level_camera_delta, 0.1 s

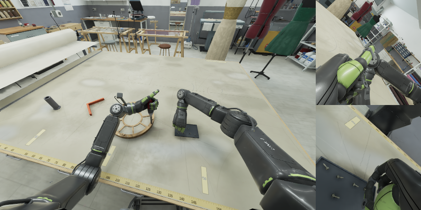R 142 581 354, -2 100 -7, -21 -7 -98, 0, tips 18 41 105, 20 53 107, 6 45 63, -10 43 56, -22 42 51. L 17 388 378, 93 3 -38, -38 4 -93, 0, tips 65 -95 79, 23 -33 65, 5 -31 66, -11 -31 67, -29 -45 76. Base. Head 0 45. Camera 1364, 0 71 70, 100 0 0

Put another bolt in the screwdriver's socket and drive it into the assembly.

R500500500t501506497i501494497m500500501r500500500l501499501 L500500500500500501500t499499500i500497496m500495494r499497495l500500498 B500500500
